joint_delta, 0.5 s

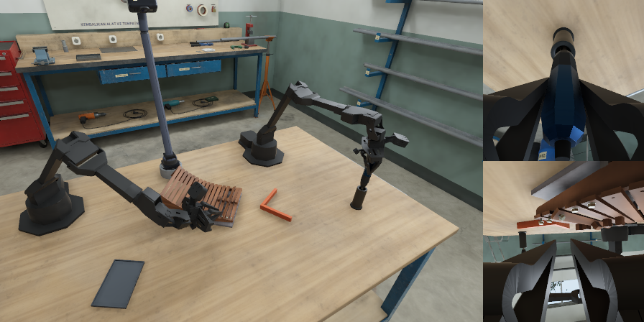R joints 42 42 80 84 52 -113, 400 47 75, -16 91 -39, -99 -17 0, 14. L joints -12 26 63 -8 83 40, 558 600 181, 12 16 -98, -78 62 1, 27. Camera 1048 -253 751, -72 43 -54, 49 87 4

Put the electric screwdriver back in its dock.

L502496542498457504495
